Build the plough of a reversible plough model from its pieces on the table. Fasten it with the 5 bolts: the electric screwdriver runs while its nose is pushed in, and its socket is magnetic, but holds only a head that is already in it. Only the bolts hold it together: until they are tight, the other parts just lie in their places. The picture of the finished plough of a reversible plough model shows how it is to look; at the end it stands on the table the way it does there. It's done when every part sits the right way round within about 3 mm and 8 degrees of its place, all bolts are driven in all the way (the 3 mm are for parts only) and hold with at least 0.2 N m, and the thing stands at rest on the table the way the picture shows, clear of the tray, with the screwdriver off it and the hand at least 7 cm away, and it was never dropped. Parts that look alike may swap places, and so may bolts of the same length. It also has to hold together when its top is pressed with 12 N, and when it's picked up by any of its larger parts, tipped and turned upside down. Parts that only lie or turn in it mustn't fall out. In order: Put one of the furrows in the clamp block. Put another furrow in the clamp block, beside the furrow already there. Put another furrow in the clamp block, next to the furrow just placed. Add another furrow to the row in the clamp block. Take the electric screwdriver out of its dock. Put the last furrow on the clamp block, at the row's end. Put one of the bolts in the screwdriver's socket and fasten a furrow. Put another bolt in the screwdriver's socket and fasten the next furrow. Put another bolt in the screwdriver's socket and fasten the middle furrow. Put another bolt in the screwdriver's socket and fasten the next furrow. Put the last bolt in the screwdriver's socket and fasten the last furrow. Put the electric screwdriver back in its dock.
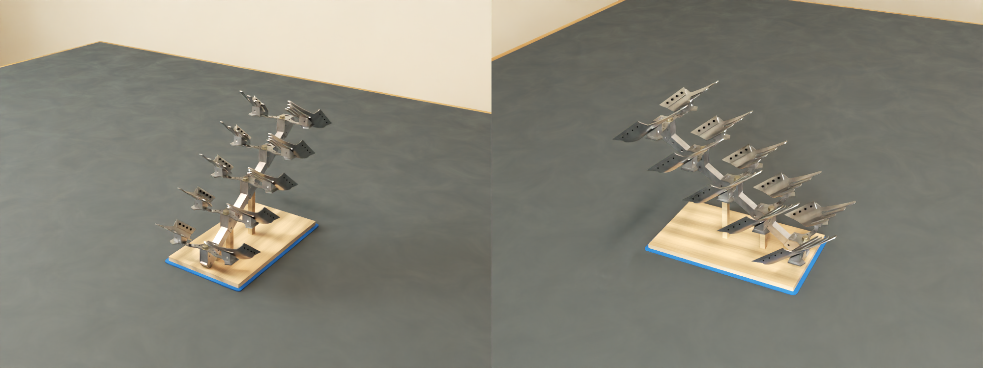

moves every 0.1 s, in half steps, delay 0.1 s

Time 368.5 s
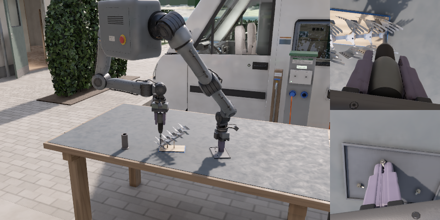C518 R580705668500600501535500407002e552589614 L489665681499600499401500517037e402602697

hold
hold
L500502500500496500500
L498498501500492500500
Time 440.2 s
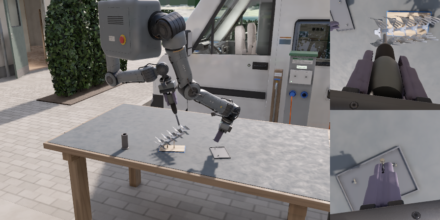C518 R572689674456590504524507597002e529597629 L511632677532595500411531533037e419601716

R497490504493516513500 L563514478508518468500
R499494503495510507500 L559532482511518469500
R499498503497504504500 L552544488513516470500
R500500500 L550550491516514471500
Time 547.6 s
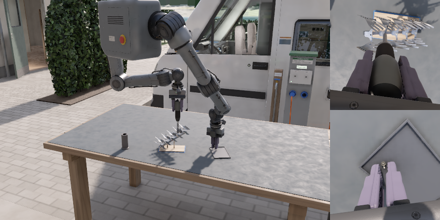C518 R571703675500600500586500449011e550590614 L515644679501600499401501515037e428604699

L500498496
L499496494
L501496497
L502496504
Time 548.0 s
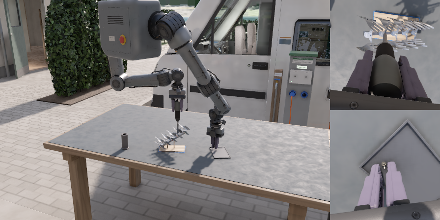C518 R571703675500600500586500449011e550590614 L515644678501600501401501515037e428604700

L501496506
L502498508
L502498504
L500498496
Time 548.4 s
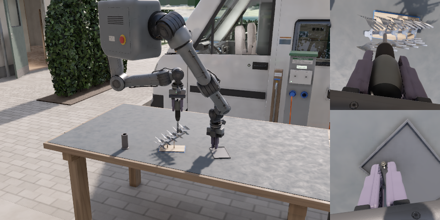C518 R571703675500600500586500449011e550590614 L515644679500600499401501515037e428604699

L501496493
L501496493
L501498497
L502500504
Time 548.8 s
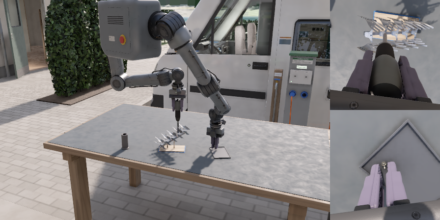C518 R571703675500600500586500449011e550590614 L515643678501600500401500515037e429604700

L502500508
L501500511
L500500504
L500500496
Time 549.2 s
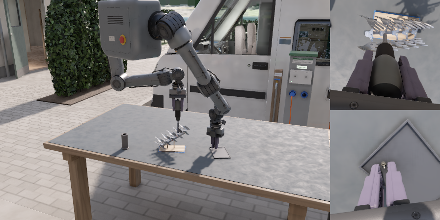C518 R571703675500600500586500449011e550590614 L515643679500600499401500515037e429604699

L500500491
L500500491
L499500498
L498500505
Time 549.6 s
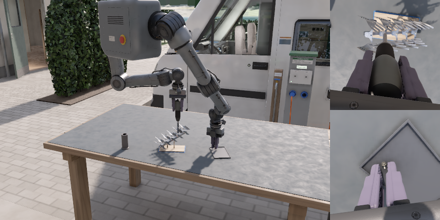C518 R571703675500600500586500449011e550590614 L515644678500600501401500515037e429604700

L498500505
L498500501
hold
L502498499
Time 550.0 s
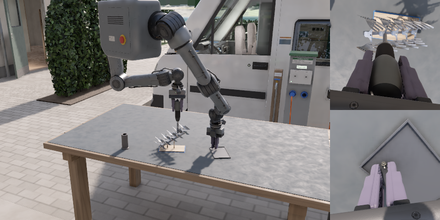C518 R571703675500600500586500449011e550590614 L515644679501600500401501515037e428604699

L503498501
L501500502
L501500502
hold
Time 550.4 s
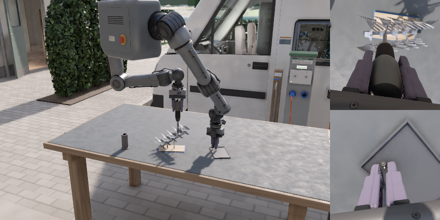C518 R571703675500600500586500449011e550590614 L515644679500600500401500515037e428604699

hold
hold
hold
hold
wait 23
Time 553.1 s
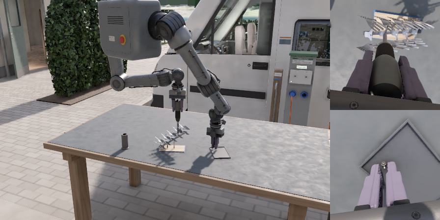C518 R571703675500600500586500449011e550590614 L515644679500600500401500515037e429604699

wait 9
R500504500 L501500502
R500508500 L501504502
R501508502 L500506500
R502506504 L500508500
R501506502 L500510500
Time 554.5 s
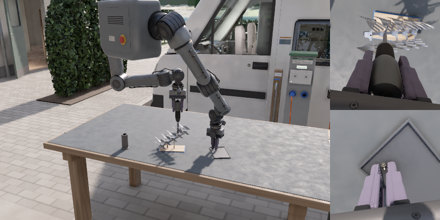C518 R571704675500600500586500449011e550590616 L515645679500600500401500515037e429604699

R499506503 L498510501
R499506503 L497510499
R500504500
L500508500
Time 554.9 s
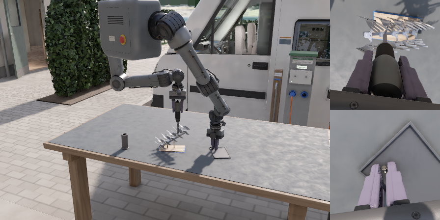C518 R571705675500600500586500449011e549590617 L515646679500600500401500515037e428604699

hold
R501502497500500500489
hold
L498508501
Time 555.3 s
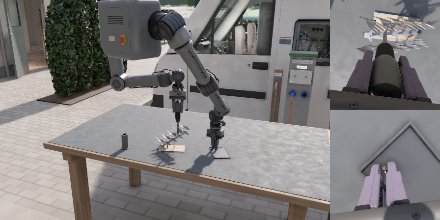C518 R571705675500600501586501449010e549590617 L515646679500600500401500515037e429604698

hold
hold
hold
hold
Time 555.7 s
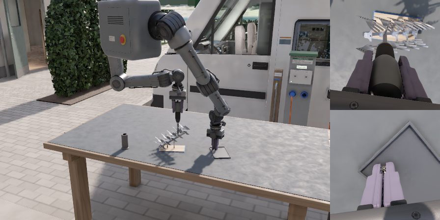C518 R571705675500600501586500449006e549590617 L515646679500600500401500515037e428604698

hold
L498508501
hold
L500508500
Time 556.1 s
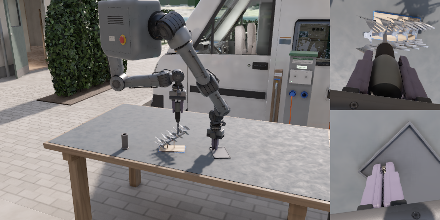C518 R571705675500600501586500449006e549590617 L515646679500600500401500515037e428604698

hold
hold
L498508501
hold
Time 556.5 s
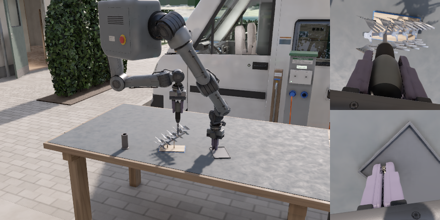C518 R571705675500600501586500449006e549590617 L515646679500600500401500515037e428604698

hold
hold
hold
hold
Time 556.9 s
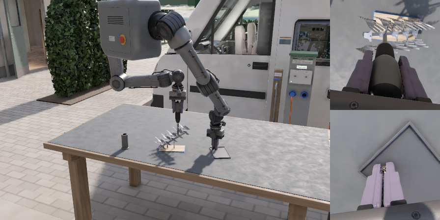C518 R571705675500600501586500449006e549590617 L515646679500600500401500514037e428604698

hold
hold
hold
hold
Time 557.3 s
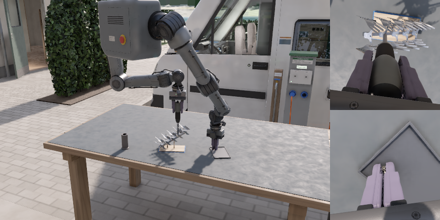C518 R571705675500600501586500449006e549590617 L515646679500600500401500515037e428604698

hold
hold
hold
hold
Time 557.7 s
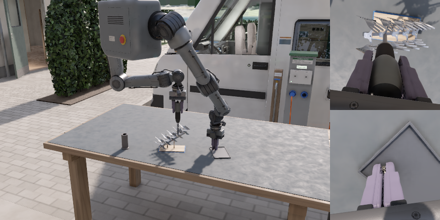C518 R571705675500600501586500449006e549590617 L515646679500600500401500515037e428604698

hold
hold
hold
hold
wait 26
